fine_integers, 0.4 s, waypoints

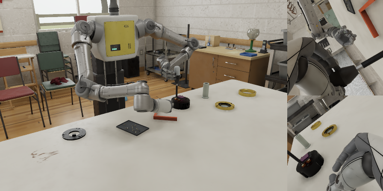R 567 4 95, -73 53 -43, 62 78 -10, 0, tips 18 39 123, 19 62 124, 7 47 80, -11 43 72. L 452 192 197, 98 17 -11, -17 99 2, 27, tips 15 -28 134, 25 -70 135, 7 -71 135, -11 -71 131. Base. Camera 1480 -739 583, -78 52 -35, 56 83 -2
56696,375,9545,-7327,-18887,-3265,0,1780,3944,12251,1873,6224,12419,694,4660,7999,-1062,4328,7174,45234,19237,19722,-1260,16825,1484,2689,1483,-2764,13374,2507,-7048,13540,682,-7097,13514,-1077,-7072,13119,0,0,0

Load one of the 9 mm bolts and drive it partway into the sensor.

56703,391,9510,-7327,-18885,-3263,40,1786,3986,12255,1864,6113,12395,671,4575,7948,-1064,4331,7106,45234,19237,19322,-1262,16868,1496,1256,1178,-5839,12280,2302,-5285,12944,625,-6291,13179,-1059,-6616,12995,0,17,0
